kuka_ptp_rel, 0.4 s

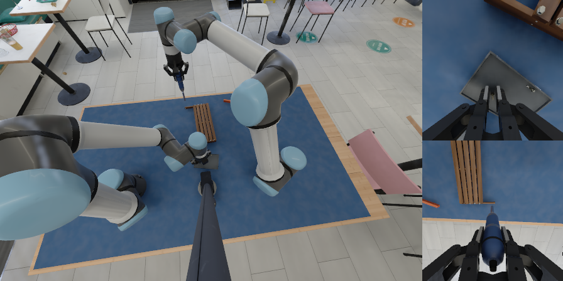R joints 33 32 59 91 90 31, 586 86 280, 0 0 -100, -5 100 0, 30. L joints 57 8 135 143 90 -97, 162 15 28, 0 0 -100, 43 -90 0, 11. Camera -99 -8 843, 43 -6 -90, -13 -99 0

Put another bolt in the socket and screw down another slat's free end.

R: GRIP(0.1)
L: PTP_REL {A1 0.49, A2 -1.33, A3 -0.62, A4 -1.97, A5 -0.02, A6 0.50}
L: GRIP(9.4)
